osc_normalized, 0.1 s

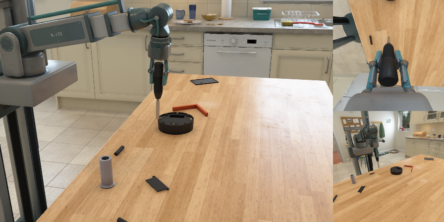R 580 -4 289, -8 7 -99, 100 -1 -8, 33. Base. Camera 945 -1278 674, -24 90 -36, 97 25 -2

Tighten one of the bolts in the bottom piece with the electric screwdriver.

[0.058, 0.128, 0.001, 0.001, 0.008, 0.021, 0.99, 0.000, 0.000, 0.000]
